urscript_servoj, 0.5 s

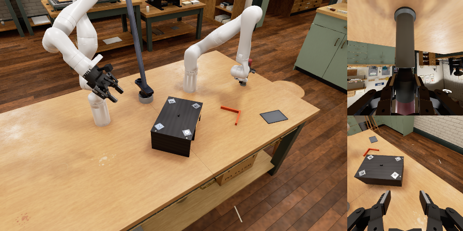R joints -45 -18 1 128 -47 77 -75, 330 -294 362, 50 50 -70, 71 -71 0, 61. L joints -29 47 -7 130 86 73 3, 223 715 142, -43 82 -38, -88 -47 0, 35. Camera 1112 -519 932, -62 42 -66, 54 84 2
servoj([-0.7839, -0.3162, 0.0240, 2.2340, -0.8124, 1.3427, -1.3057]) # right
rq_move(74) # right
servoj([-0.5049, 0.8282, -0.1141, 2.2622, 1.4971, 1.2717, 0.0528]) # left
rq_move(150) # left

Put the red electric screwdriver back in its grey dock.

servoj([-0.5055, 0.8337, -0.1100, 2.2613, 1.5022, 1.2738, 0.0484]) # left
rq_move(75) # left
